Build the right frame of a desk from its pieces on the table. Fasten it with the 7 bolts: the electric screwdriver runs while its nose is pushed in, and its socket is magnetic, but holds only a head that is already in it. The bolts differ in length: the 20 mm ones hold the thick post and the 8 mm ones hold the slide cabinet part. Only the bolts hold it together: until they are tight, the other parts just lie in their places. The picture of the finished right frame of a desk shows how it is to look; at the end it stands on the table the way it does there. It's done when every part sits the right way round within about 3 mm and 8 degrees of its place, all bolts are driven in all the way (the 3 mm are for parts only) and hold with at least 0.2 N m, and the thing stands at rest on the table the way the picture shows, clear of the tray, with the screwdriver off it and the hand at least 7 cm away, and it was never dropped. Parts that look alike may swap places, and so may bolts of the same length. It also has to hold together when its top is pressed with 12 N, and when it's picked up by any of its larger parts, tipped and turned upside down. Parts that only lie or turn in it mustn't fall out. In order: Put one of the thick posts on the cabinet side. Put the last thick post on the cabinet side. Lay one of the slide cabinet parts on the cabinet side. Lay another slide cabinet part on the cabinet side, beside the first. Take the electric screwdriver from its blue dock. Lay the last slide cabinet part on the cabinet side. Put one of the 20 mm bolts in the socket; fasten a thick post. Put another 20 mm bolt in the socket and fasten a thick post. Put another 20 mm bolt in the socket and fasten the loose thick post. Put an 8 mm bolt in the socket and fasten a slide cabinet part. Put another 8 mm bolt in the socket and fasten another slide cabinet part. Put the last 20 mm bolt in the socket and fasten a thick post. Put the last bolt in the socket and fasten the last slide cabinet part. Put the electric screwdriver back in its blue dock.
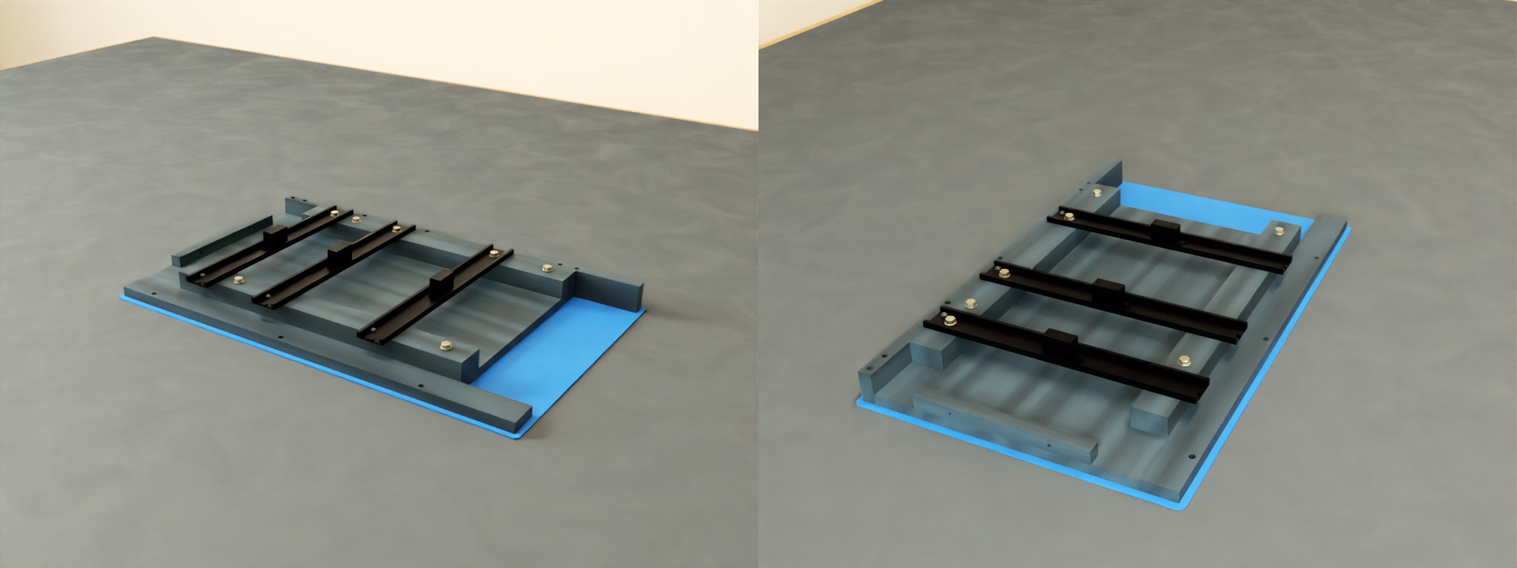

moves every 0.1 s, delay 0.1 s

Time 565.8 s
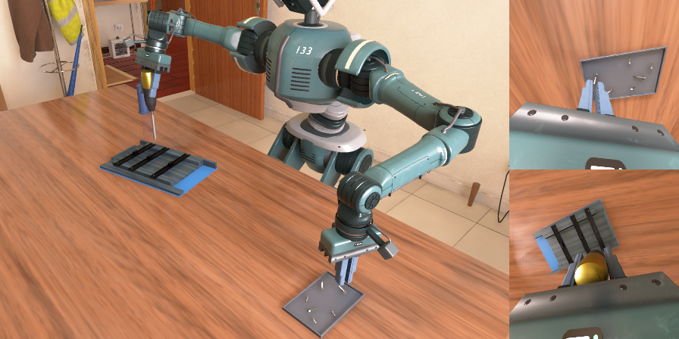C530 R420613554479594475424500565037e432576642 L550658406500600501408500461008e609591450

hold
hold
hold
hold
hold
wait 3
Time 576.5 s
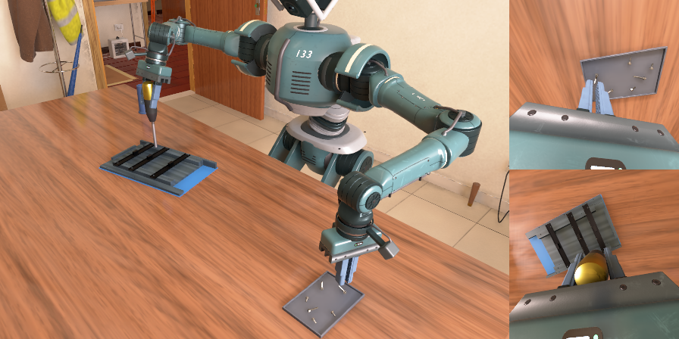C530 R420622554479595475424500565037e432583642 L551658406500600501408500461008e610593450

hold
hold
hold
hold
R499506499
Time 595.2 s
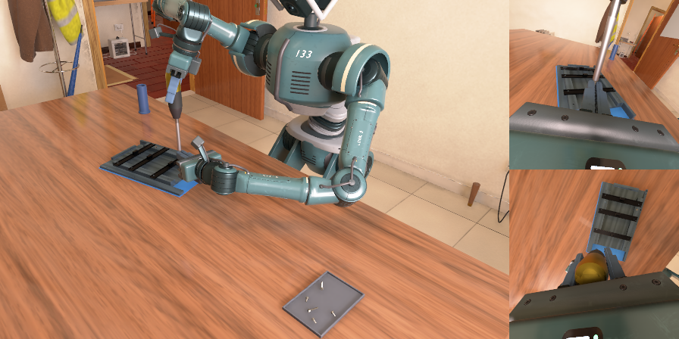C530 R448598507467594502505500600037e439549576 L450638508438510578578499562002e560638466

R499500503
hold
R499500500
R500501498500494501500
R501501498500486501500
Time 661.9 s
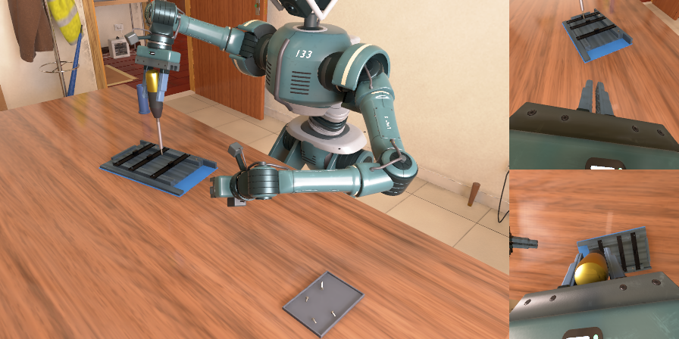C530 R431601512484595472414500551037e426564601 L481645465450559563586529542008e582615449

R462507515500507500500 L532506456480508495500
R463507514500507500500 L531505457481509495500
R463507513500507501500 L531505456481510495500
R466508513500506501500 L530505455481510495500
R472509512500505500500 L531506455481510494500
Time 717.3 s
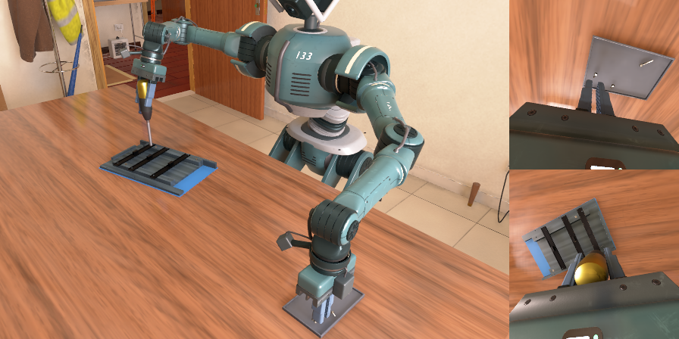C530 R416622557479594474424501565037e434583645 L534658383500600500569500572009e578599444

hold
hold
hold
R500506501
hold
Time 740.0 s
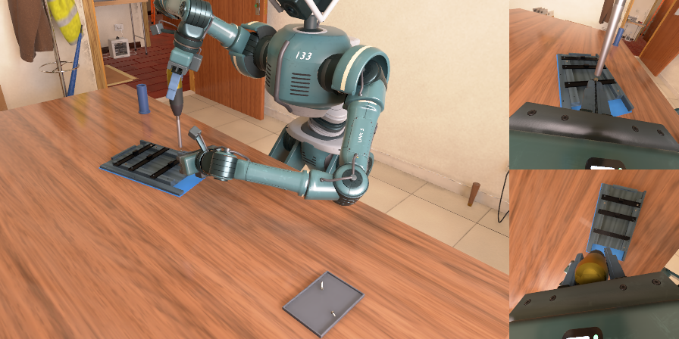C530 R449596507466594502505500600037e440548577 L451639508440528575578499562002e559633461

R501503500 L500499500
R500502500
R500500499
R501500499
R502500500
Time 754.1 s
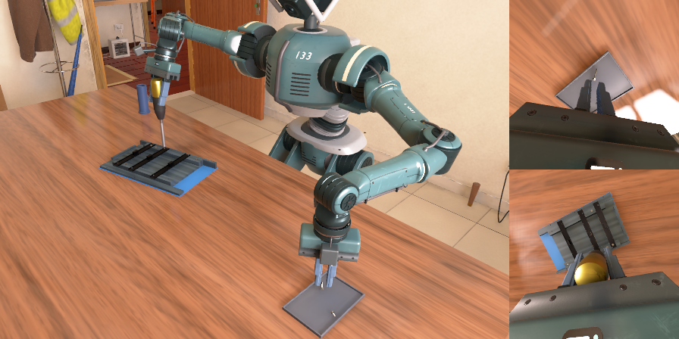C530 R428618550479594474424501565037e431577638 L539658405500600500599500486012e600602448

R500502500
R501501500
R501501500
hold
R501502500
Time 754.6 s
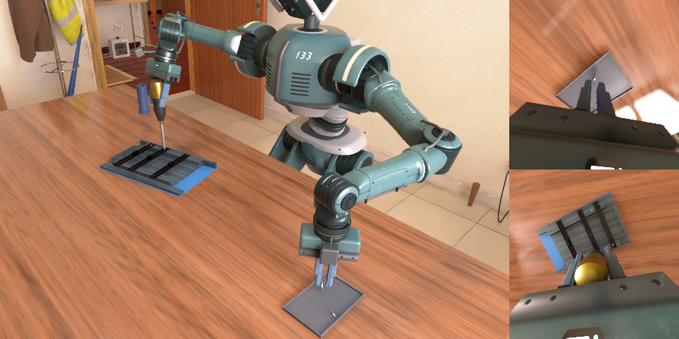C530 R428619549479594474424501565037e430577638 L539658405500600500599500486012e600602448

hold
hold
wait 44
R501501499
R502501499
R503501499
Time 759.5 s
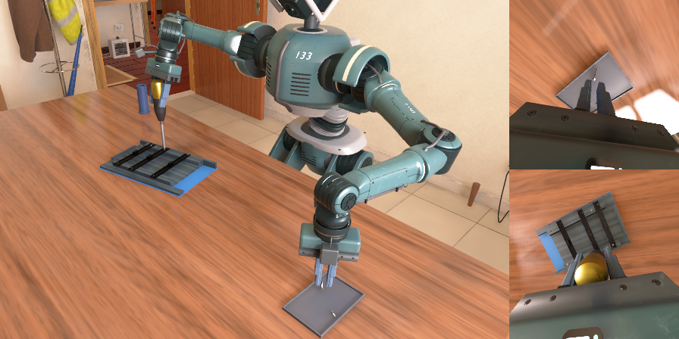C530 R428619549478594474424500565037e430577637 L539658405500600500599500486012e600602448

R503501499
hold
R501498499500500499500
R499499500
R497499501
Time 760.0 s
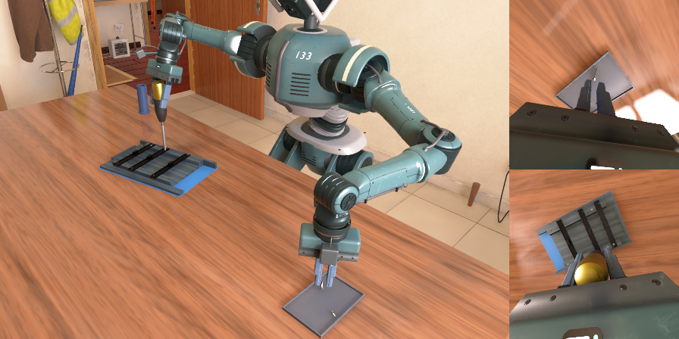C530 R429620549478594475424500565037e430577637 L539658405500600500599500486012e600602448

hold
hold
R500499500
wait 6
R500500500
R500503500
R500505500
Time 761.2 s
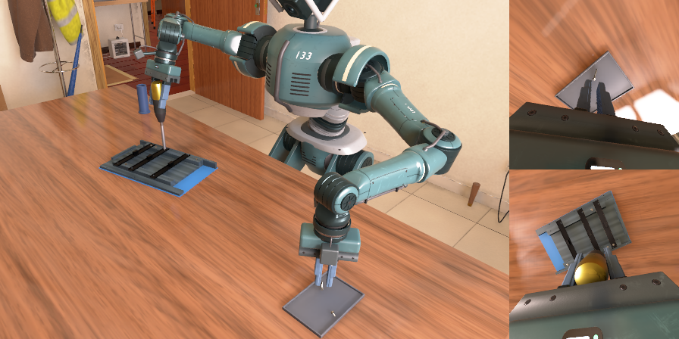C530 R428620549479594474424501565037e430578637 L539658405500600500599500486012e600602448

R500506500
hold
R499504500
R499504500
R499505500
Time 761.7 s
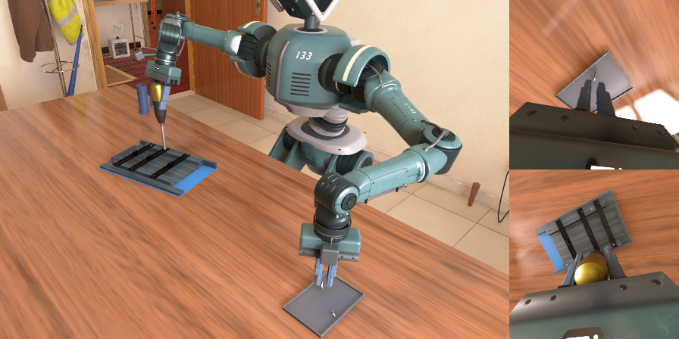C530 R428621549479594474424501565037e430578638 L539658405500600500599500486012e600602448

hold
hold
R500505500
hold
hold
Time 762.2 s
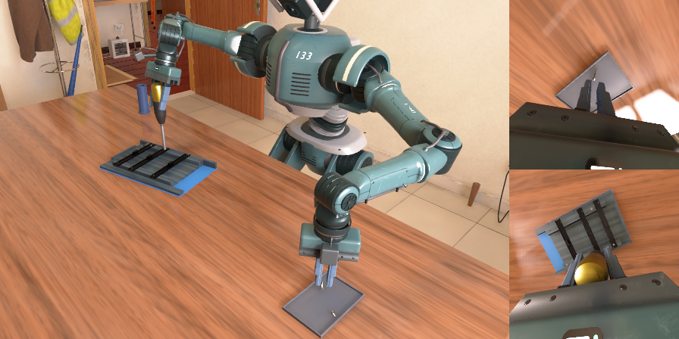C530 R428621549479594474424501565037e430578638 L539658405500600500599500486012e600602448

hold
R499505500
hold
hold
R500505500
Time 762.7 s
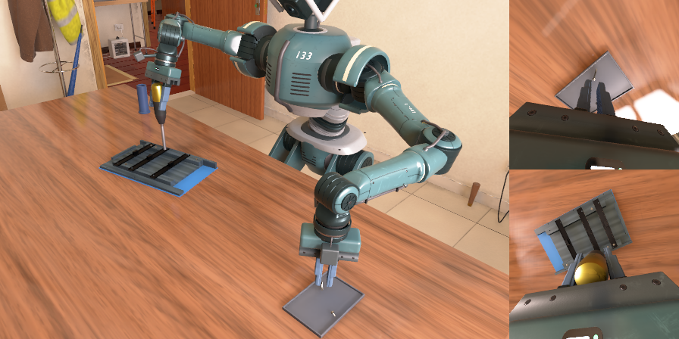C530 R428621549479594474424501565037e430578638 L539658405500600500599500486012e600602448

hold
R499506500
hold
R499505500
hold
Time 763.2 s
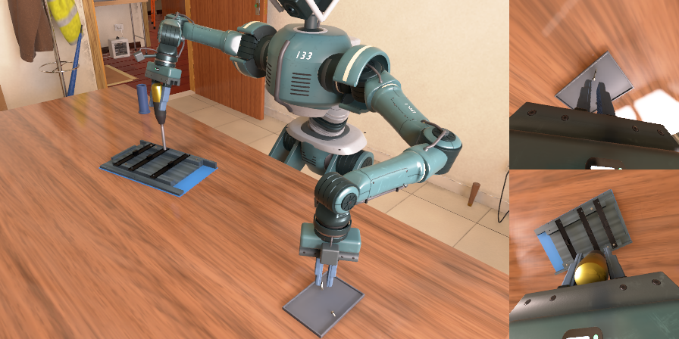C530 R428622549479594474424501565037e430578638 L539658405500600500599500486012e600602448

hold
R500505500
hold
hold
hold
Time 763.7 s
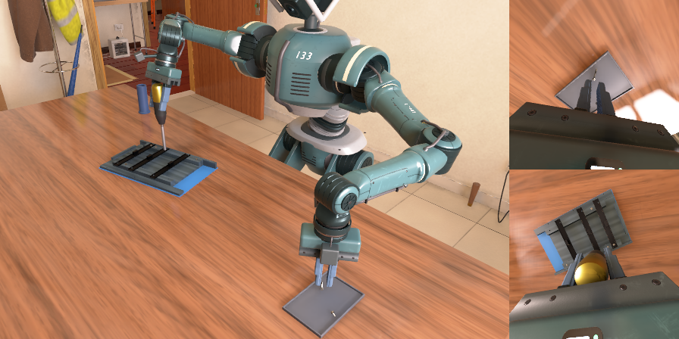C530 R428622549479594474424501565037e430578638 L539658405500600500599500486012e600602448

Re494539493
R499505500
hold
hold
hold
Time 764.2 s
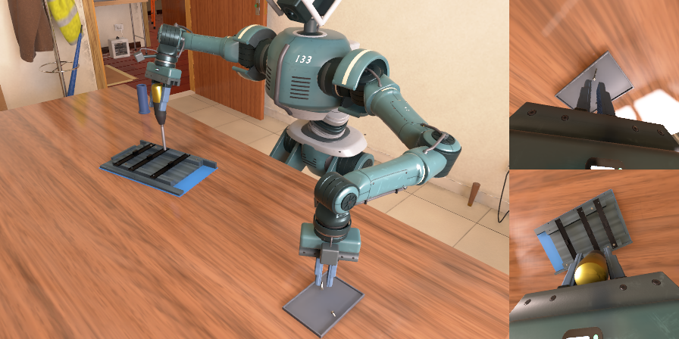C530 R428622549479594474424501565037e429588636 L539658405500600500599500486012e600604448

hold
hold
hold
hold
R500506500
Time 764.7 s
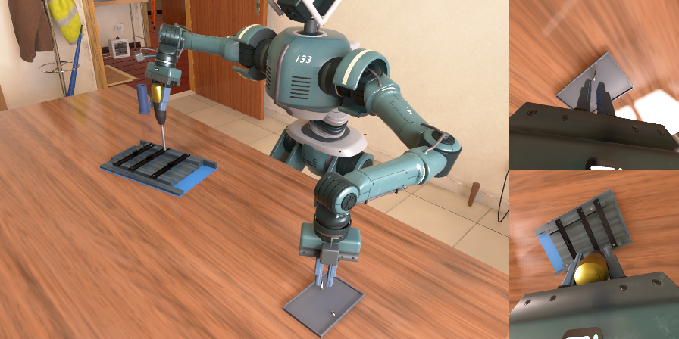C530 R428622549479594474424501565037e429588636 L539658405500600500599500486012e600604448

hold
hold
R499506500
hold
hold
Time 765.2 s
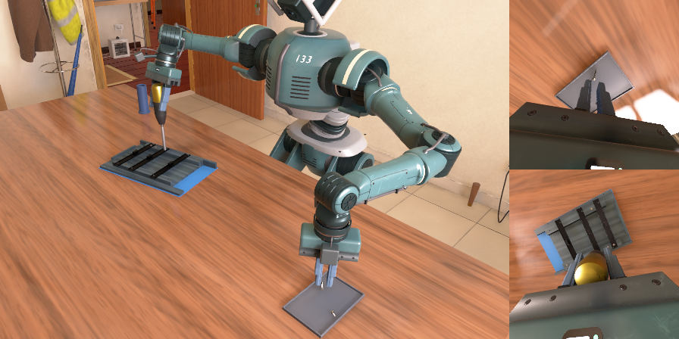C530 R428622549479594474424501565037e429588636 L539658405500600500599500486012e600604448

hold
hold
hold
hold
hold
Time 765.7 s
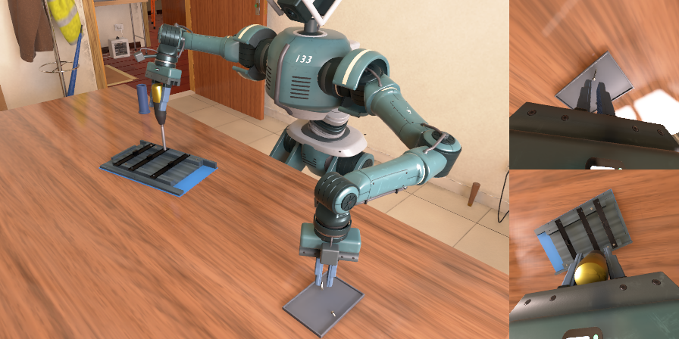C530 R428622549479594474424501565037e429588636 L539658405500600500599500486012e600604448

hold
hold
R499505500
hold
hold
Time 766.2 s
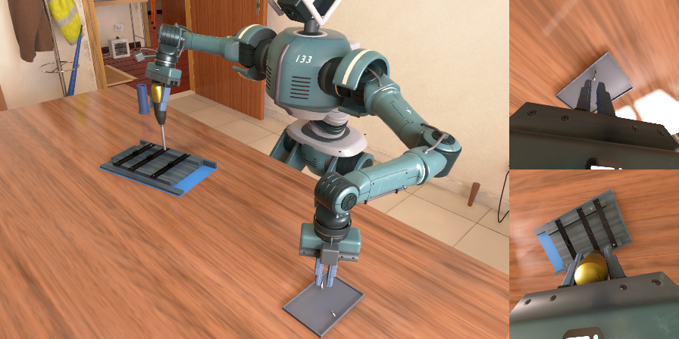C530 R428622549479594474424501565037e429588636 L539658405500600500599500486012e600604448

hold
hold
R500506500
hold
hold
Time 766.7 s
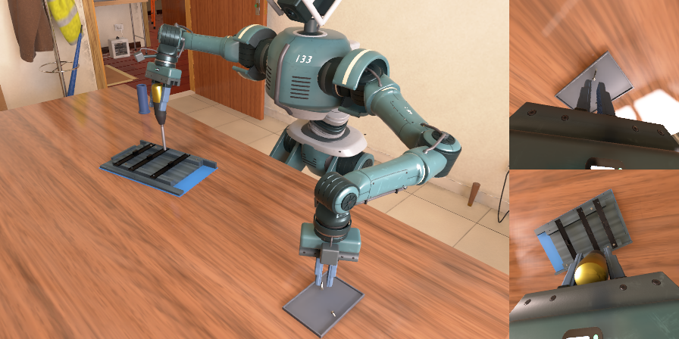C530 R428622549479594474424501565037e429588636 L539658405500600500599500486012e600604448

hold
hold
hold
hold
hold
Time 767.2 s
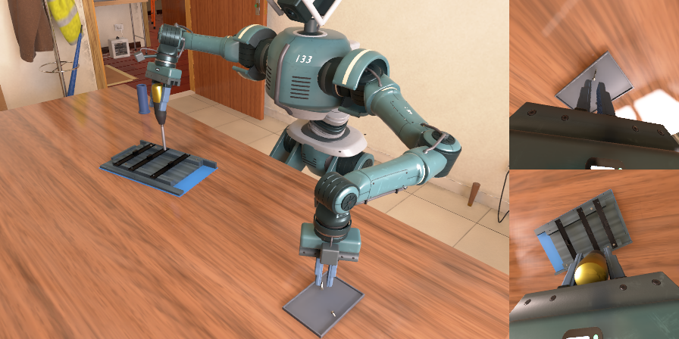C530 R428622549479594474424501565037e429588636 L539658405500600500599500486012e600604448

hold
hold
L499501500
L499504499
L499507498
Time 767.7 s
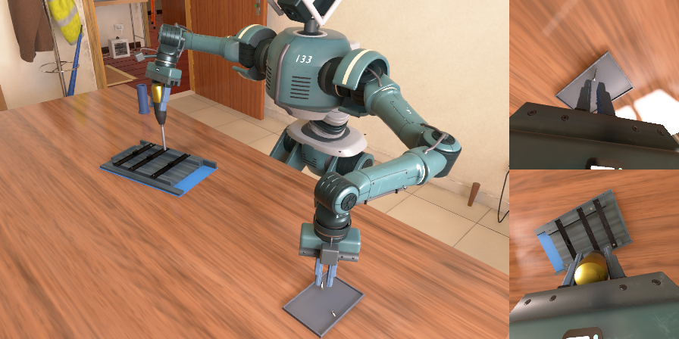C530 R428622549479594474424501565037e429588636 L539658405500600500599500486012e600604448

L498510498
L498512498500501499500
L499510499
L499508499500500500500
L499505500
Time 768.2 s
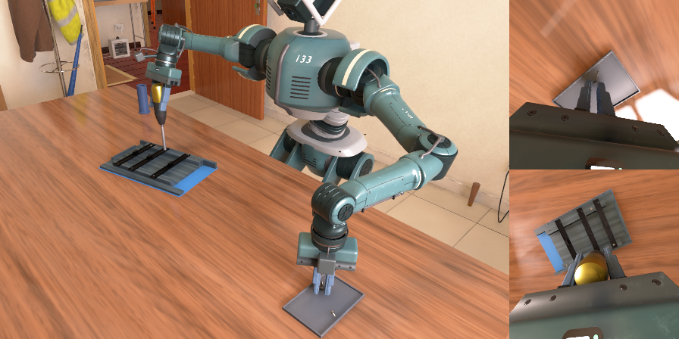C530 R428622549479594474424501565037e429588636 L538664404500600500599500486012e599606448

L499503500
L499503500500500500495
hold
hold
hold
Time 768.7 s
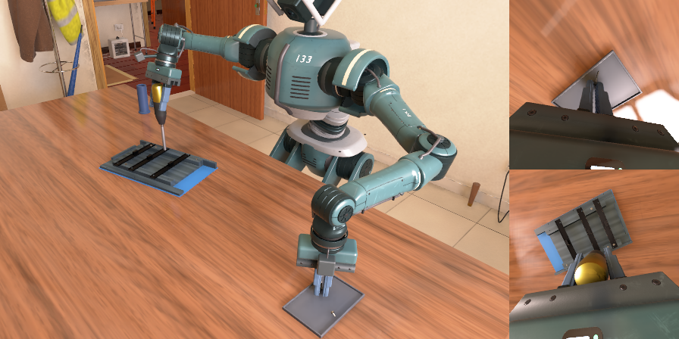C530 R428622549479594474424501565037e429588636 L538664404500600500599500486006e599606448

hold
hold
hold
hold
hold
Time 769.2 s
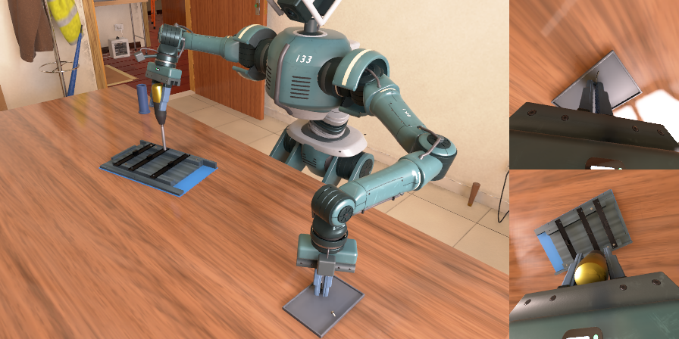C530 R428622549479594474424501565037e429588636 L538664404500600500599500486006e599606448

hold
hold
hold
hold
hold
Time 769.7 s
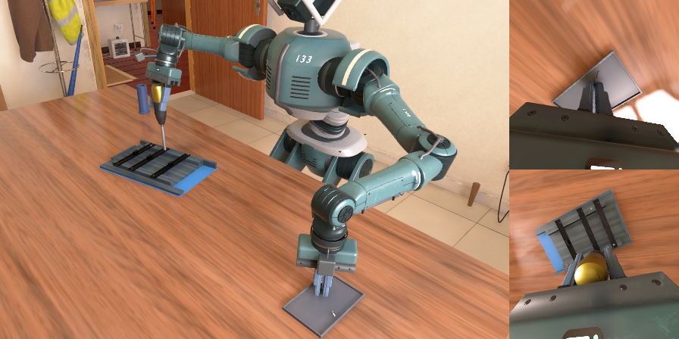C530 R428622549479594474424501565037e429588636 L538664404500600500599500486006e599606448

hold
hold
hold
hold
hold
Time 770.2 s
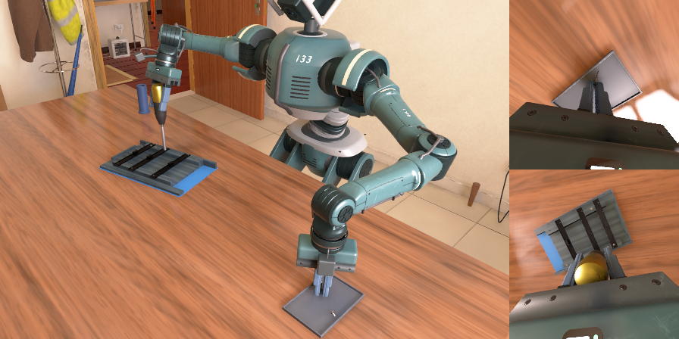C530 R428622549479594474424501565037e429588636 L538664404500600500599500486006e599606448

hold
hold
hold
hold
hold
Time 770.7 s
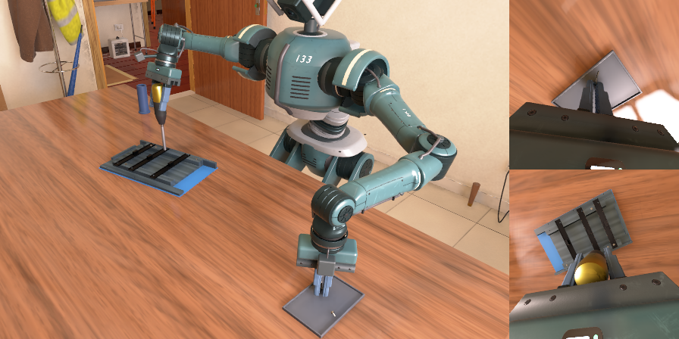C530 R428622549479594474424501565037e429588636 L538664404500600500599500486006e599606448

hold
hold
hold
hold
hold
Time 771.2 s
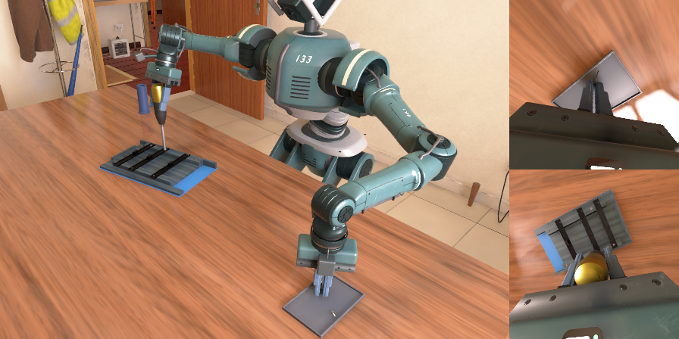C530 R428622549479594474424501565037e429588636 L538664404500600500599500486006e599606448

hold
hold
L500502500
L501500499
L503497497
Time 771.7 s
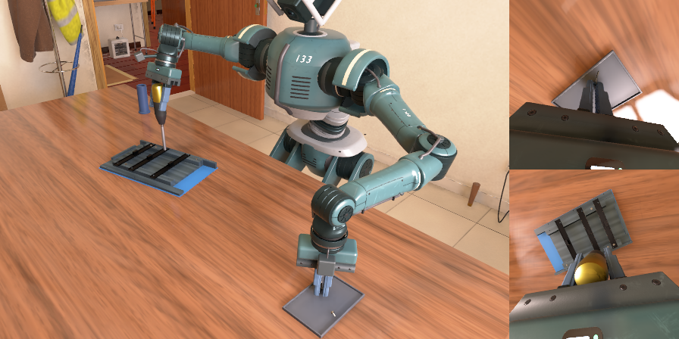C530 R428622549479594474424501565037e429588636 L538664404500600500599500486006e599606448

L504496495
L504498494
L503502495
L502504497
L500504499500500500505
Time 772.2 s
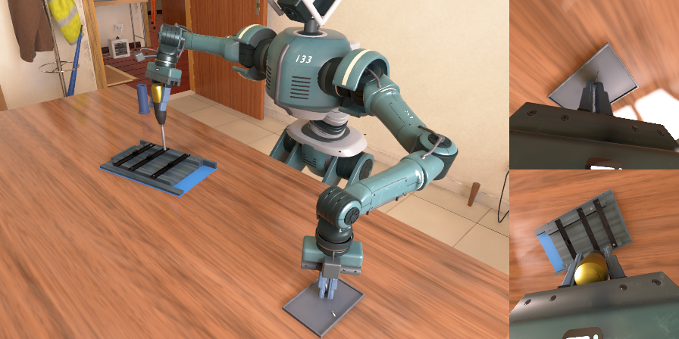C530 R428622549479594474424501565037e429588636 L540664401500600500599500486006e599606448

hold
hold
hold
hold
hold
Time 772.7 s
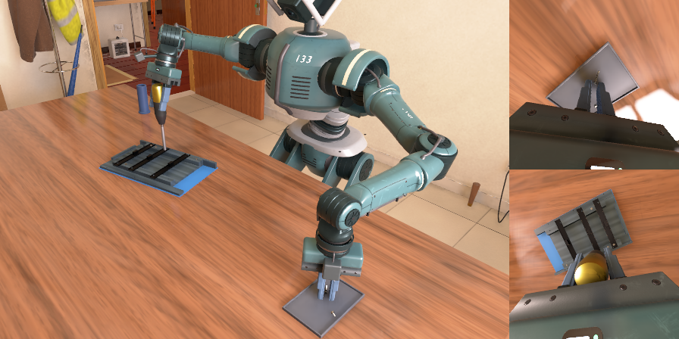C530 R428622549479594474424501565037e429588636 L540664401500600500599500486011e599606448

L500500500
L500498500500498500500
L500495500500492500503
L500494500500483500503
L500495501500472500495
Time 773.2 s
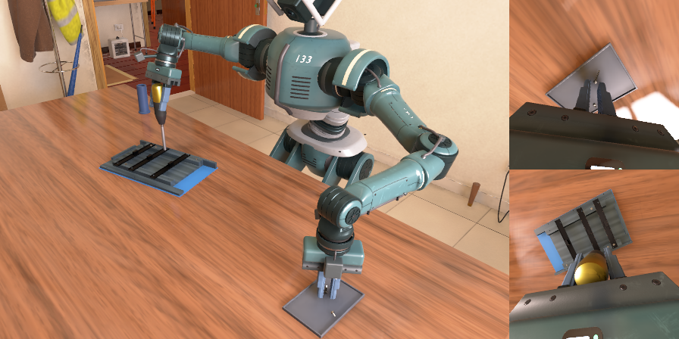C530 R428622549479594474424501565037e429588636 L540662401500600500600500499014e599606448

L500497501500462500500
L501498502501456500500
L500498502501454500500
L500498502500453500500
L499499502500452500500
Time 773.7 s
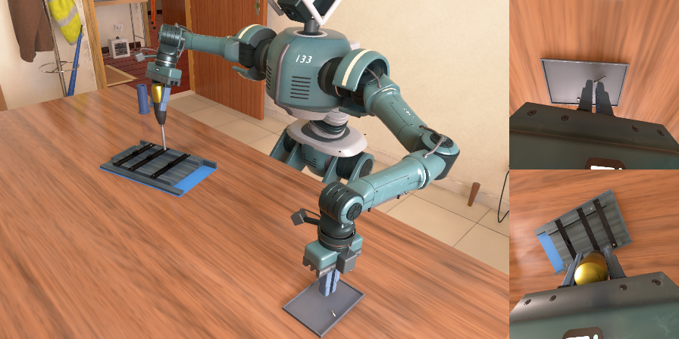C530 R428622549479594474424501565037e429588636 L540661402500600501569500572007e600606448

L500499503500452500500
L500499503500452499500
L500498502500453499500
L499498503500452500500
L499498503500452500500
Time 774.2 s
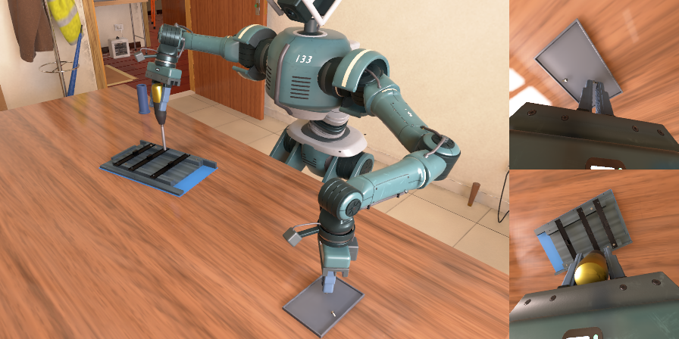C530 R428622549479594474424501565037e429588636 L541660403500600500485500599007e601607449

L499499502500452500500
L499499501500452500500
L500499502500452500500
L500499503500455500500
L500499502500459500500
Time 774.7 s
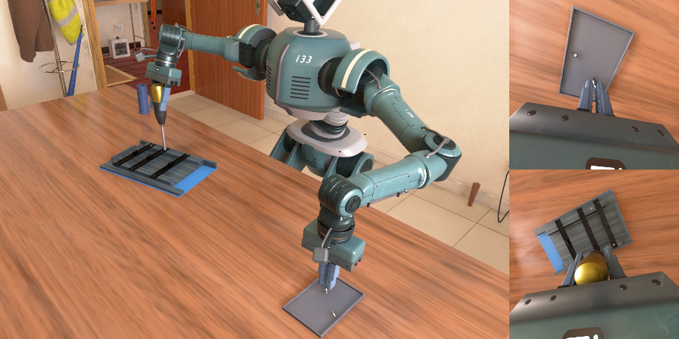C530 R428622549479594474424501565037e429588636 L541659404500600500414500550007e602607449

L499499501500467500500
L499500501500477500500
L499500501500488500500
L500500500500495500500
hold
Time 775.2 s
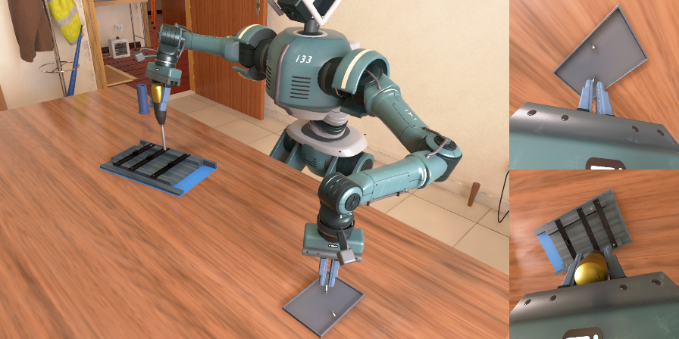C530 R428622549479594474424501565037e429588636 L541659405499600500401499514007e602608449

hold
hold
hold
hold
hold
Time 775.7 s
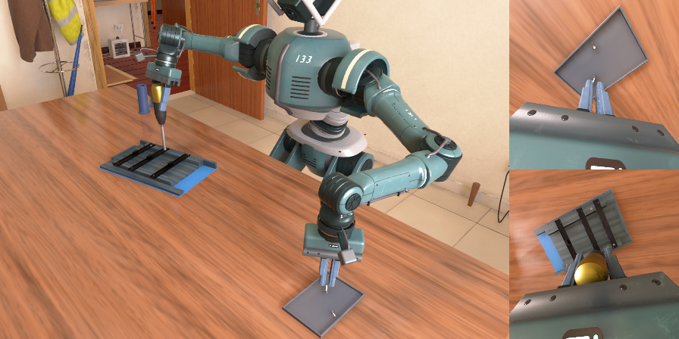C530 R428622549479594474424501565037e429588636 L542659405499600500401499514007e602608449

hold
hold
hold
hold
hold
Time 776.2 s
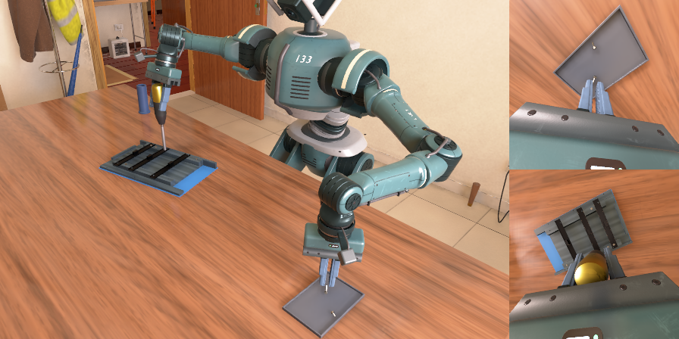C530 R428622549479594474424501565037e429588636 L542659405499600500401499514007e602608449

hold
hold
hold
hold
hold
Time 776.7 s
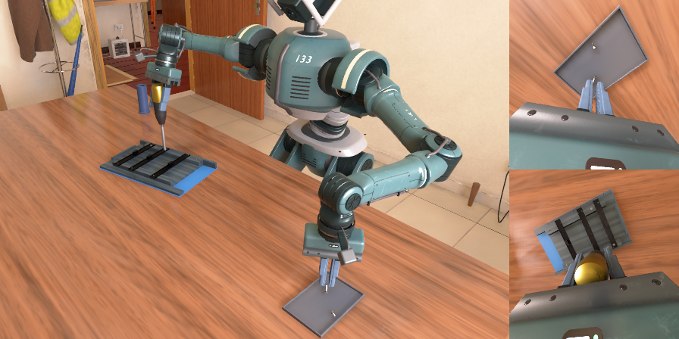C530 R428622549479594474424501565037e429588636 L542659405499600500401499514007e602608449

hold
hold
hold
hold
hold
